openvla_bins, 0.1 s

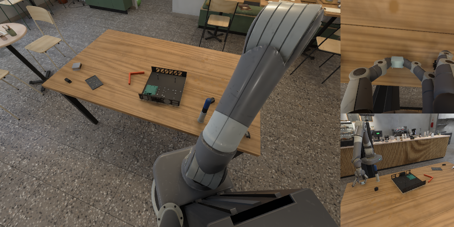R 388 78 848, 0 53 85, 95 26 -16, 25, tips 0 -25 176, 30 106 171, 0 23 178, -30 106 171. Base. Head -15 58. Camera 800, 0 -53 -85

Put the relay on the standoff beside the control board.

128 122 119 128 128 128 17 128 128 128 128 128 128 128 128 128 128 128 128 128 128 128 128 128
